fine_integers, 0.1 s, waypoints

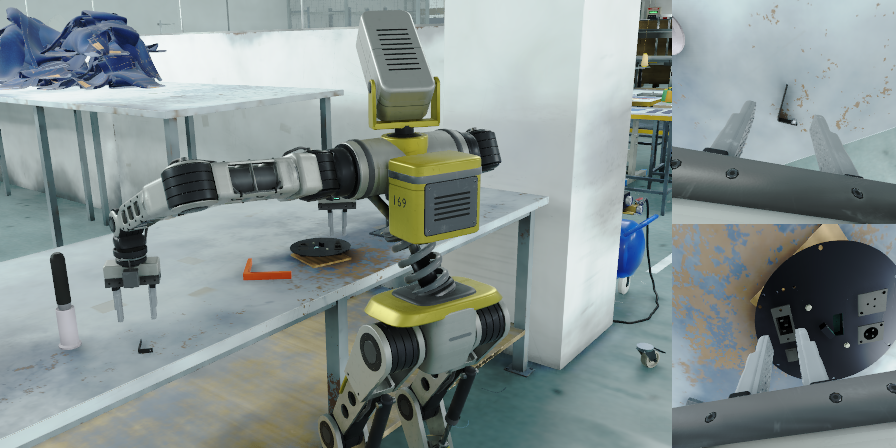R 517 -98 78, 1 -1 -100, 49 87 0, 25. L 234 567 75, 1 1 -100, -34 -94 -1, 58. Base. Camera -1167 860 649, 84 -47 -27, -50 -87 -3
51672,-9834,7814,7914,30311,-49,2538,23378,56721,7493,-30872,5345,-81,5780,0,0,0

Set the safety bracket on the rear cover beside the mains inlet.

51651,-9825,7786,7928,30284,-164,2538,23373,56720,7495,-31030,5313,-99,5780,-2,2,3
